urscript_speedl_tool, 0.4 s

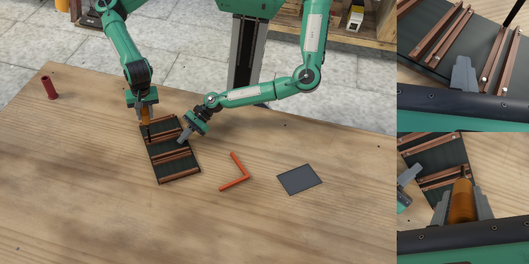R -195 932 849, 0 100 -1, -97 0 -22, 33. L -69 1092 856, -66 51 -55, -64 0 77, 0. Base. Camera 1122, 0 77 64, 100 0 0

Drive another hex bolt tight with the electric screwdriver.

speedl(in_tool([0.002, 0.001, 0.004, 0.00, 0.00, 0.00]), a=5) # right
rq_move(202) # right
speedl(in_tool([0.000, -0.001, 0.000, 0.00, 0.00, 0.00]), a=5) # left
rq_move(248) # left
set_base([0.000, 0.000, 0.000])
